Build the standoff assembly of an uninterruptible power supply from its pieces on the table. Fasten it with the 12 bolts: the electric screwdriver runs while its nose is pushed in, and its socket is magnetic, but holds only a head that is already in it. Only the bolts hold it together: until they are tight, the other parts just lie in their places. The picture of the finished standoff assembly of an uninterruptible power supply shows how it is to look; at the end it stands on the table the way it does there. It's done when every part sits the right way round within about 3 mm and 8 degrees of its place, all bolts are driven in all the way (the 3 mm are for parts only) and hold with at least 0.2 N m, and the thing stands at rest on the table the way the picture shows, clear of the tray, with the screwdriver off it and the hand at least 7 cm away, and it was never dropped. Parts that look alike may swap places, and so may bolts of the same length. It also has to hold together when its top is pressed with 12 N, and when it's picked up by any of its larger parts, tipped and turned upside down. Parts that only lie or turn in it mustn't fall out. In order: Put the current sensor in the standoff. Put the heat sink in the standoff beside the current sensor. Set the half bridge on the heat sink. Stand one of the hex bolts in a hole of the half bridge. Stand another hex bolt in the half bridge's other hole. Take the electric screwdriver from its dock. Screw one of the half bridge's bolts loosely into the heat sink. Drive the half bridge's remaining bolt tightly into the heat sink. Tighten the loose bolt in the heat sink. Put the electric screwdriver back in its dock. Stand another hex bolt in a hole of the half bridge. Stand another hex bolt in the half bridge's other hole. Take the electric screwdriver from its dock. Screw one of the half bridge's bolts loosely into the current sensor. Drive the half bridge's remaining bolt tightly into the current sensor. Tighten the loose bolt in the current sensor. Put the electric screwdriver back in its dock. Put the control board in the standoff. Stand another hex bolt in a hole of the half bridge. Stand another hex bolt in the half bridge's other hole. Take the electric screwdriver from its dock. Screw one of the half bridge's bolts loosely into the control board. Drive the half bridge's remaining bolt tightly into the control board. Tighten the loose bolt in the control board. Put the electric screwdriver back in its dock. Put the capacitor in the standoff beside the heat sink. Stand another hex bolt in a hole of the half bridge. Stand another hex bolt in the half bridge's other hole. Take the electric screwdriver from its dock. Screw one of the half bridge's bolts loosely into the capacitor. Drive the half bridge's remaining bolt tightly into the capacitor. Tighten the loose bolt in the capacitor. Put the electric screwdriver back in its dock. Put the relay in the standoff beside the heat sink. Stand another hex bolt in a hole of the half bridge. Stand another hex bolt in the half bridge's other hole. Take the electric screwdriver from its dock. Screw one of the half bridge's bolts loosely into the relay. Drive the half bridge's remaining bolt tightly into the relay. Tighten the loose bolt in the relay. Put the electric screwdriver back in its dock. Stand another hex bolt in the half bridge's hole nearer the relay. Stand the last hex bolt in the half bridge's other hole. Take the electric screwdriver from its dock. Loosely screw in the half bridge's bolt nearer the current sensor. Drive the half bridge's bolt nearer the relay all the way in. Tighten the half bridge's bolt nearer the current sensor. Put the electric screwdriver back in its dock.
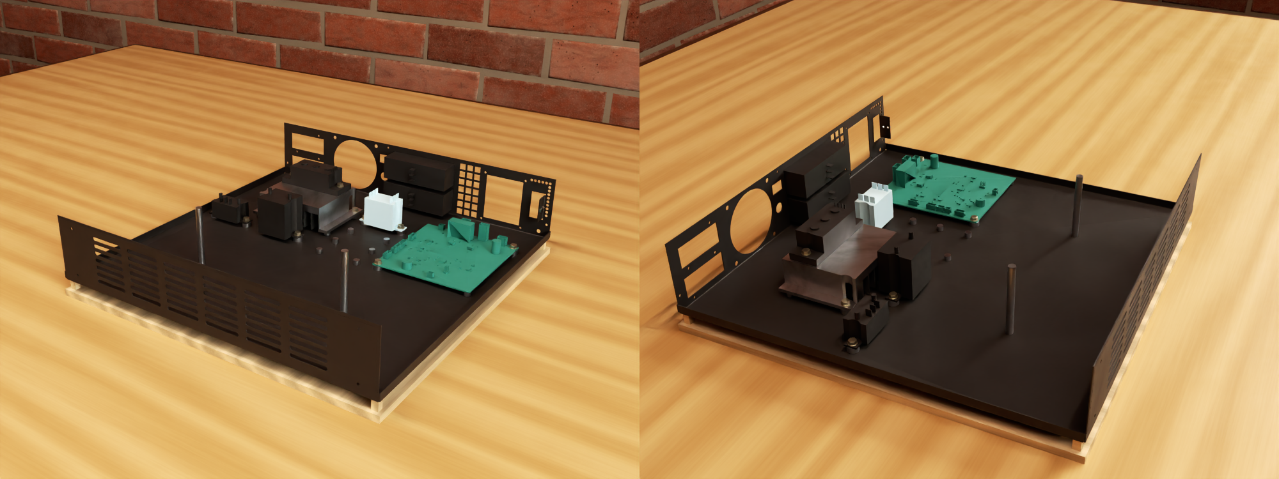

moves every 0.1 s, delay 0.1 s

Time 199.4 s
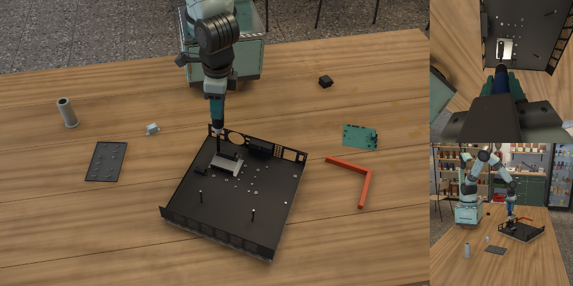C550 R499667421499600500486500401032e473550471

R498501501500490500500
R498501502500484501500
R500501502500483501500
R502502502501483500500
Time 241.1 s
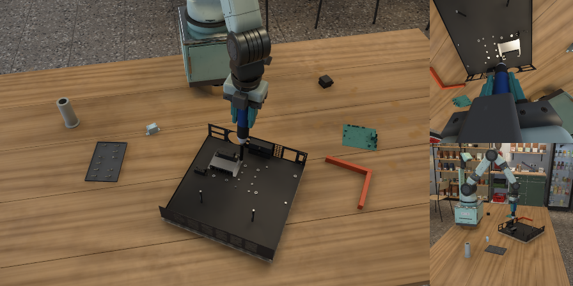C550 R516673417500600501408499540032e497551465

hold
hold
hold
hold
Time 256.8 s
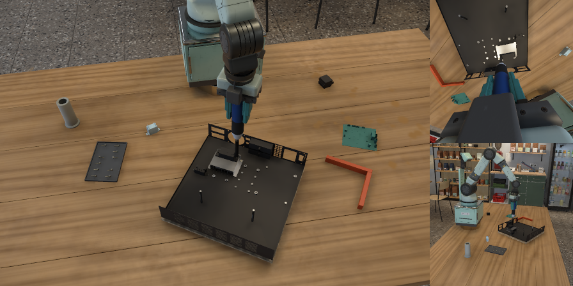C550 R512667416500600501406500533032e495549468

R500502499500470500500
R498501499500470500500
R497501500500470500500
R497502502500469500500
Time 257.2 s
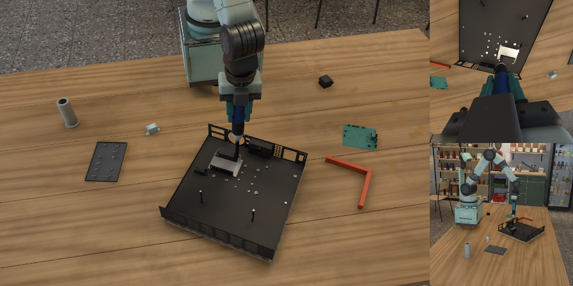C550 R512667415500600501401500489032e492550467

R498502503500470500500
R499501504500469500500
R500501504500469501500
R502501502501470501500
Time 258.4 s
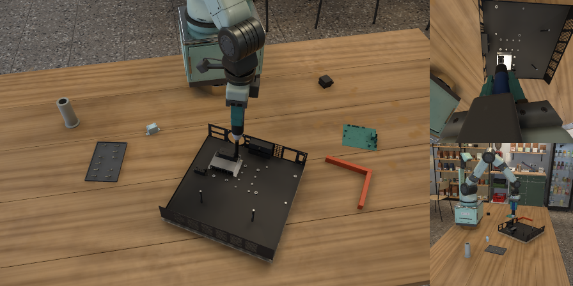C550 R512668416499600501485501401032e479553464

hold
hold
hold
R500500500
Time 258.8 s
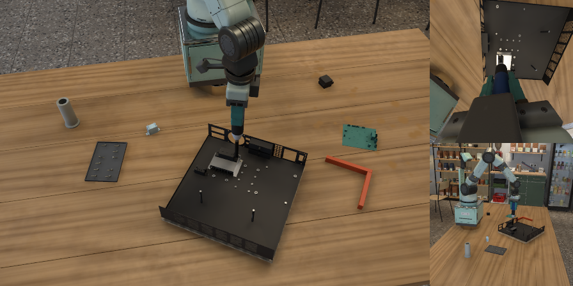C550 R512668416499600501485501401032e479553465

R500501500
R500499500
hold
hold
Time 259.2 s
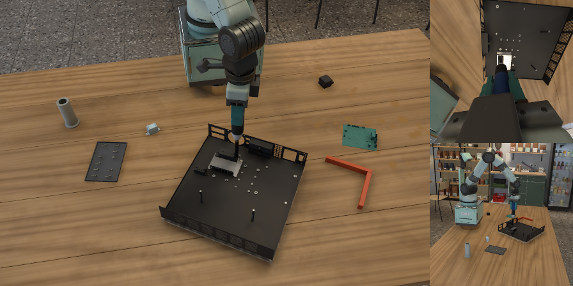C550 R512668416499600501485500401032e479553465

hold
hold
hold
hold
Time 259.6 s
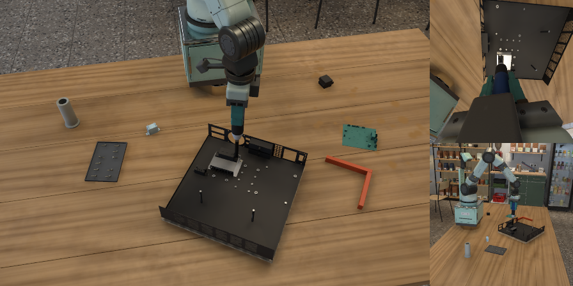C550 R512668416499600500485500401032e480553465

R500499499500485501500
R500498499500464501500
R499498499499451500500
R499499500499448500500
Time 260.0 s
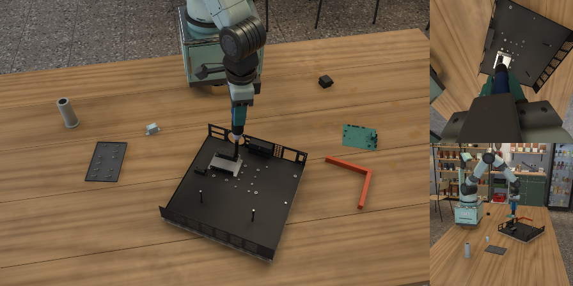C550 R512668416499600500521501402032e477554464

R500500500500447500500
R500500499500448500500
R500499499499447500500e478513494
R500499500499447500500
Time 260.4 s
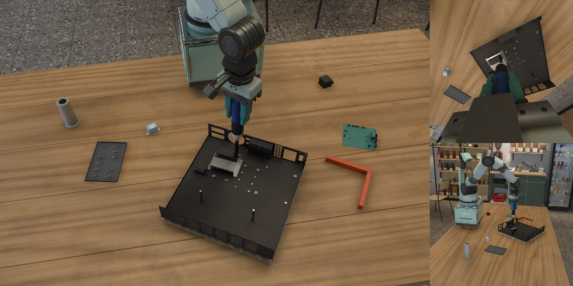C550 R512668416499600500585501448032e469558462

R500499500499447500500
R500499500500447500500
R500499500500447501500
R500499500499447501500
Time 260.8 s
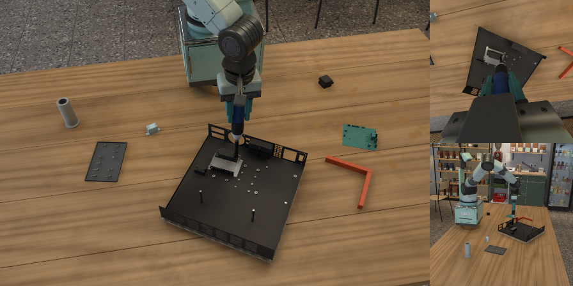C550 R512668416500600500599500516032e460564460

R500500500499461500500
R500500499500482500500
hold
R500499500
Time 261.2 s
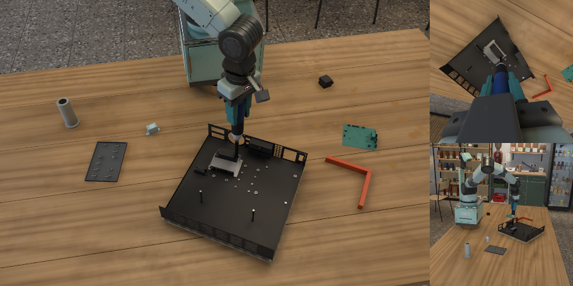C550 R512668416500600500575500566032e454569458

hold
hold
R500498500
R500497500
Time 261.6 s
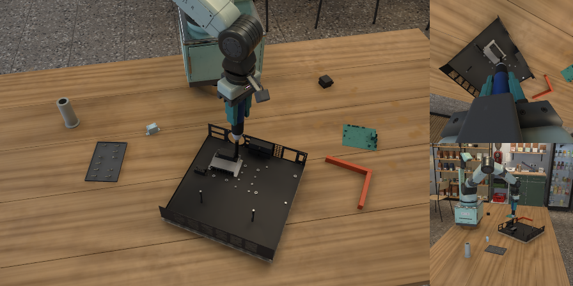C550 R512668416500600500575500566032e454569458

R500497500
R499497499
R499497499
R500498500
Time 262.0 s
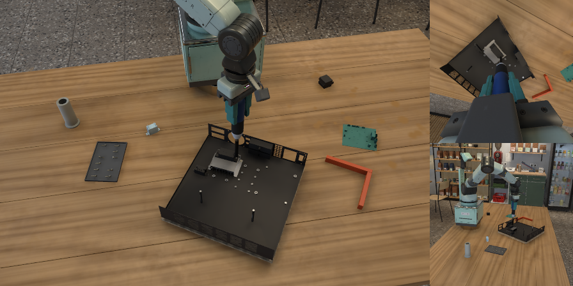C550 R512667416500600500575500566032e454569458

hold
hold
hold
hold
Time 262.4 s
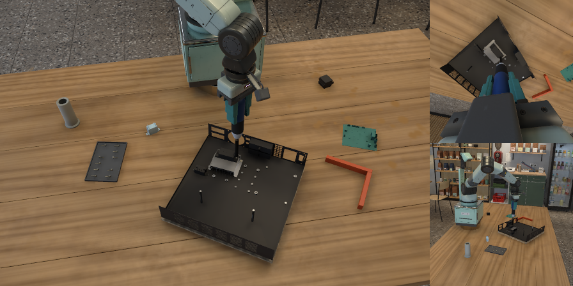C550 R512667416500600500575500566032e454569458

hold
hold
hold
hold
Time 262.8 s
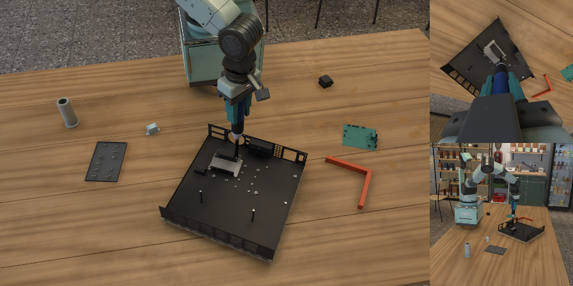C550 R512667416500600500575500566032e454569458

hold
hold
hold
hold
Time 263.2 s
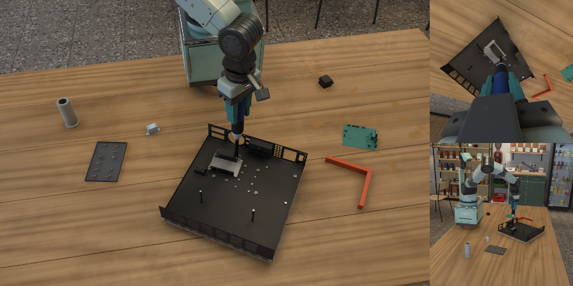C550 R512667416500600500575500566032e454569458

hold
hold
hold
R500497500
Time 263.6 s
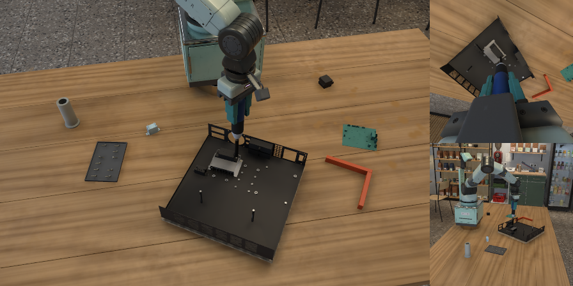C550 R512667416500600500575500566032e454569458

R500494500
R501493499
R502493498
R503493498
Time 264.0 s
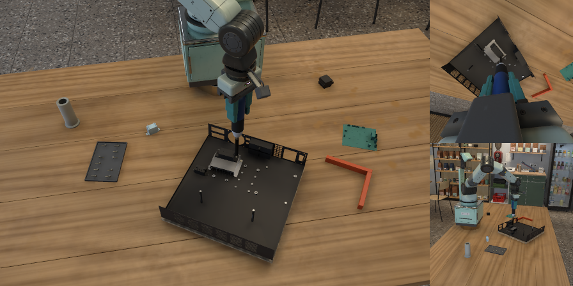C550 R512665416500600499575500566032e455568459

R503491499e499500501
R501488500500502500500
R499484500500505500500
R498484500500514500500
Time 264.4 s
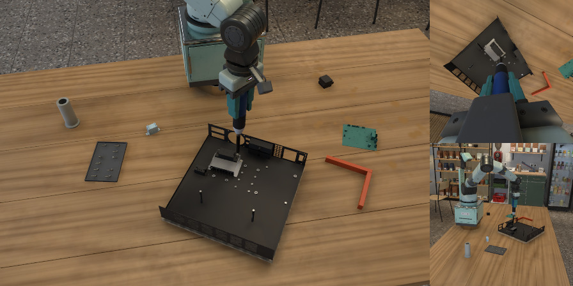C550 R513661415500600499577501564032e455567460

R496488500500525500500
R494492499500532500500
R493494499500534500500
R494496499500534500500
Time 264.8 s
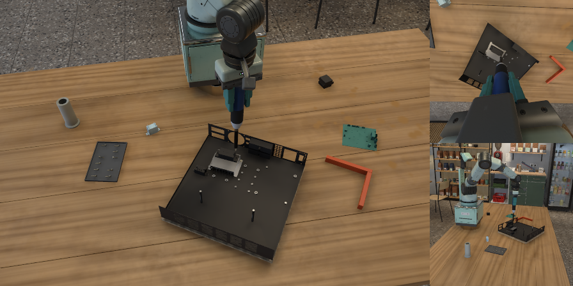C550 R511656415500600500595500530032e457561464

R494497499500535500500
R493497500500534500500
R493498499500534500500
R494499499501534500500
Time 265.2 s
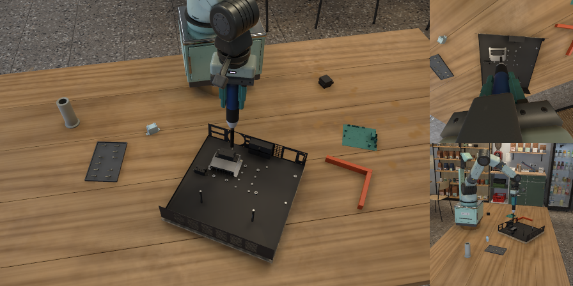C550 R509655415500600500599500484032e462556468

R494499499501535500500
R493499500500535500500
R494500500500534500500
R494500500500535500500
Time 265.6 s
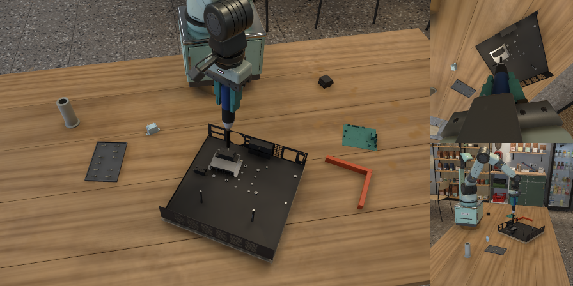C550 R506655415500600500573500431032e466552471

R494500499500534501500e507496503
R494501500500534501500
R494501499500534500500
R493501499500534500500
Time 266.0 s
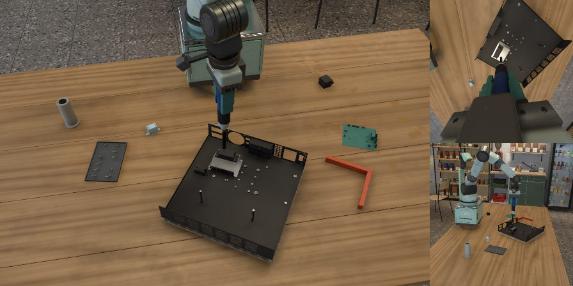C550 R503656414500600500528500404032e470550472

R493501499501534500500
R494501500500534500500
R494502500500535500500
R494502500500534500500
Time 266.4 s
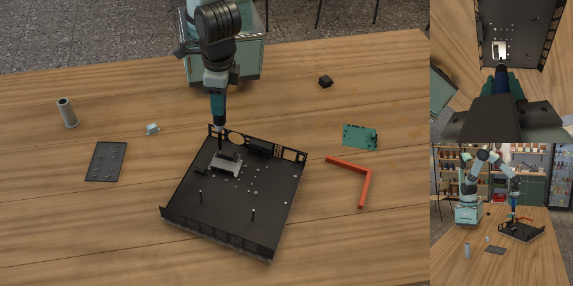C550 R500657414500600500476500403032e474548473

R493502499500534500500
R493503499500535500500
R494503500501534500500
R494503500501534500500
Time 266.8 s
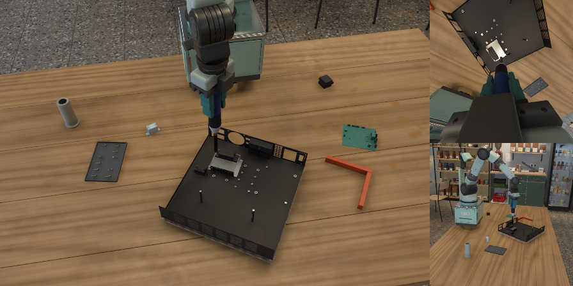C550 R497659414500600501430501428032e478547473

R494504499500535500500
R494505499500534501500
R494505500500534501500
R493506499500534500500
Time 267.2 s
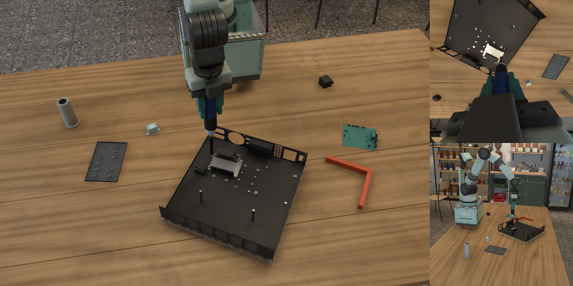C550 R495661414500600501404500473032e481547472

R493506499500534500500
R494507500500532500500
R495507500500529500500
R496510500501521500500
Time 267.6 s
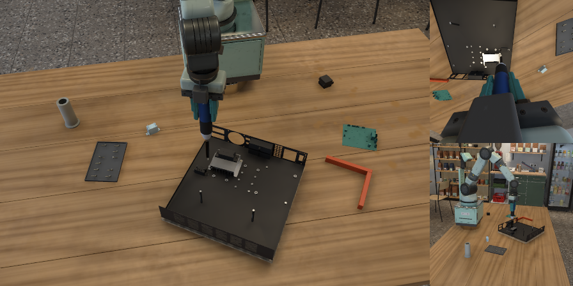C550 R492664414500600501403500523032e484548471

R497512499500513500500
R499509500500506500500e497504494
hold
hold
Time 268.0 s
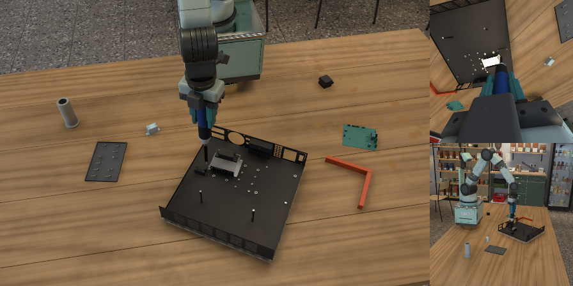C550 R491669413500600501408500540032e484550468

hold
hold
hold
hold
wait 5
